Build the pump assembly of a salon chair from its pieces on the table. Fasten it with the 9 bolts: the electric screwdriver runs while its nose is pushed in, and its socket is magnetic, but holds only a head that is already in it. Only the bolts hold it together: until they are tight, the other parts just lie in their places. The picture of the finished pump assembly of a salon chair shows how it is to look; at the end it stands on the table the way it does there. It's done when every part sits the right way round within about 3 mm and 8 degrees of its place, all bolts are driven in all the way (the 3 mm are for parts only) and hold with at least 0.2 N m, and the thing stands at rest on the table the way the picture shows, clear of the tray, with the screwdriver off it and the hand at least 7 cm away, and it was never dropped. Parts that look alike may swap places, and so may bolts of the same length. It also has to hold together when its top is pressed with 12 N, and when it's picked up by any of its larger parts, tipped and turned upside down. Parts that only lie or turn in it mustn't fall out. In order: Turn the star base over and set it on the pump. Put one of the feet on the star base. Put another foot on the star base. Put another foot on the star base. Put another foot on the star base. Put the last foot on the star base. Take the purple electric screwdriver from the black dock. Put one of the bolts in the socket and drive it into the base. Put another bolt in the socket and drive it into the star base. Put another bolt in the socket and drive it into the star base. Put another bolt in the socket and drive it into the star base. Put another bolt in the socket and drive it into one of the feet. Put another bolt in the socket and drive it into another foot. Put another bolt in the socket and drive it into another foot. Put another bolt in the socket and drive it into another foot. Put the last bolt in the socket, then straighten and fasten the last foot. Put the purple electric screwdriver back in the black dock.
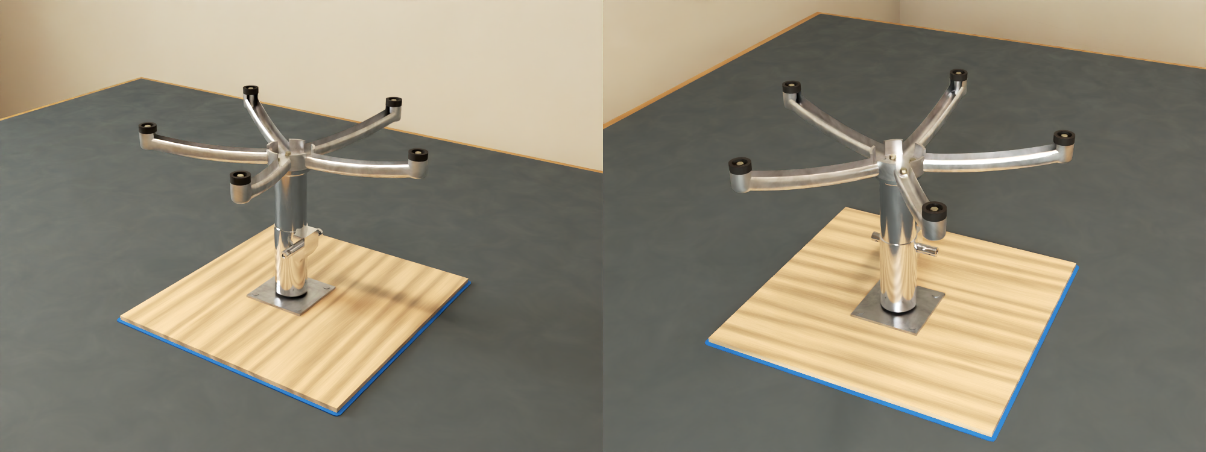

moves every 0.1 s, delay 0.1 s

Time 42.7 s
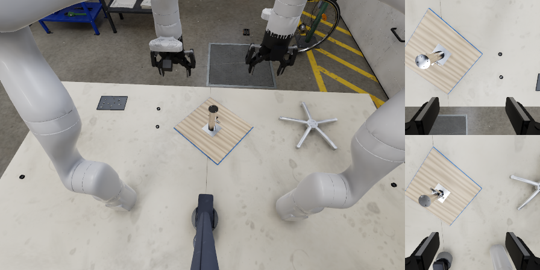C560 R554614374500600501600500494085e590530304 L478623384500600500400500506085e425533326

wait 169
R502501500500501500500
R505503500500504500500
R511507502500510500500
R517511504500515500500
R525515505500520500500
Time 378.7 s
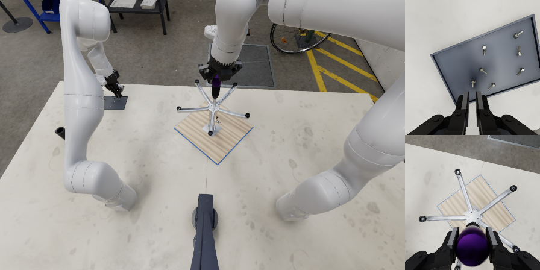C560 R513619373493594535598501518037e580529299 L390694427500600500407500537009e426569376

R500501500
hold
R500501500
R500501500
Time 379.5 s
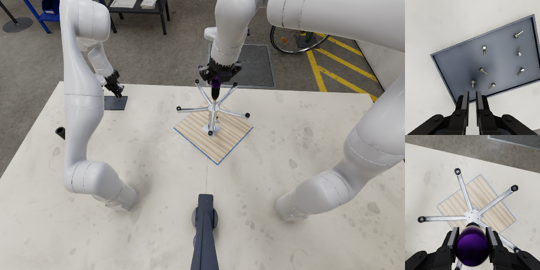C560 R513620373493594535598501518037e580529299 L390694427500600500407500537009e426569376

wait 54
R500500500
R500505500
R500509500
R501510500
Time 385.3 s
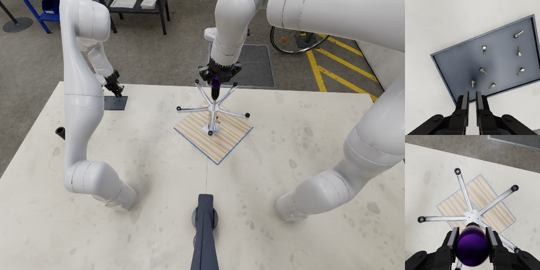C560 R513621373493594535598501518037e580529299 L390694427500600500407500537009e426569376

hold
hold
hold
hold
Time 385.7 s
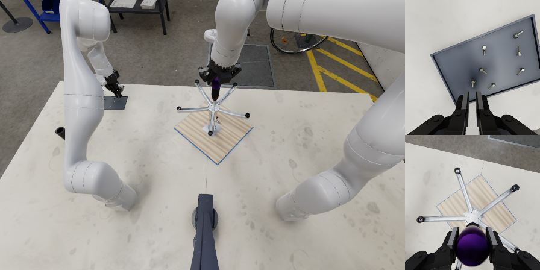C560 R513621373493593535598501518037e580529299 L390694427500600500407500537009e426569376

hold
hold
hold
hold
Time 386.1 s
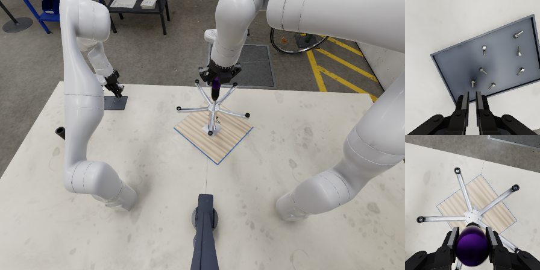C560 R513621373493593535598501518037e580529299 L390694427500600500407500537009e426569376

hold
hold
R501507500 L499502500
L499504499
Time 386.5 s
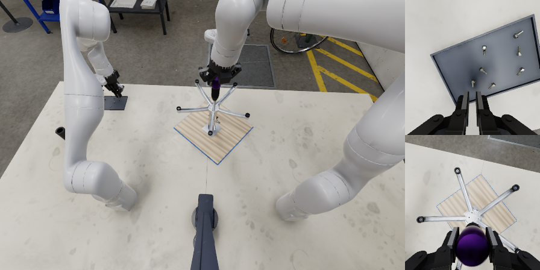C560 R513621373493593535598501518037e580529299 L389694427500600500407500537009e426569376

L499508498
L500509498
L500510498
L500508499
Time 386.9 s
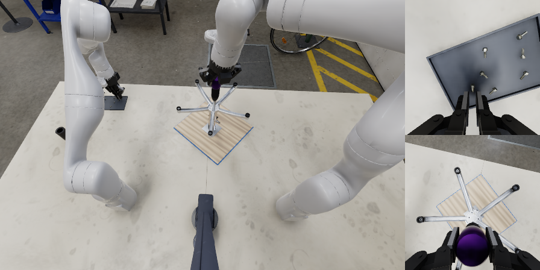C560 R513622373493593535598501518037e580529299 L389698427500600500407500537009e426570377

R501507500 L499506499
L499503500
hold
L500503500500500500495
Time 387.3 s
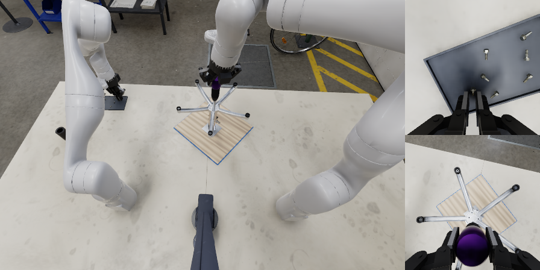C560 R513622373493593535598501518037e580529299 L389699426500600500407500537009e426571378

R500507500 L500503500500500500495
L500503500500500500495
L500500499
R501507500
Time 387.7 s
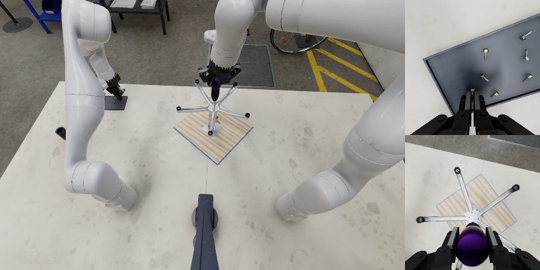C560 R513622373493593535598501518037e580529299 L389699427500600500407500537002e426571378

hold
L500503500
hold
hold
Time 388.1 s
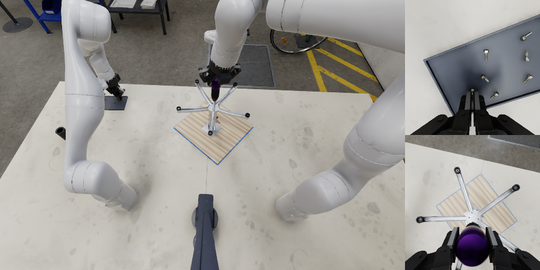C560 R513622373493593535598501518037e580529299 L389699426500600500407500537002e426571378

R501507500
hold
R501508500
hold
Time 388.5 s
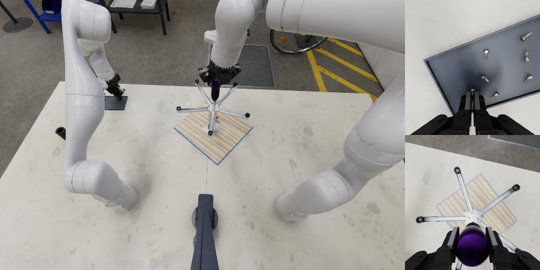C560 R513622373493593535598501518037e580529299 L389699426500600500407500537002e426571378

hold
hold
hold
hold
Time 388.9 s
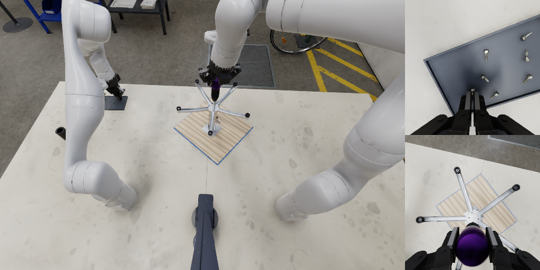C560 R513622373493593535598501518037e580529299 L389699426500600500407500537002e426571378

hold
hold
hold
hold
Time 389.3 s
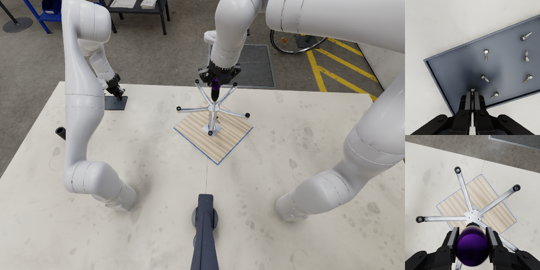C560 R513622373493593535598501518037e580529299 L389699426500600500407500537002e426571378

hold
hold
hold
hold
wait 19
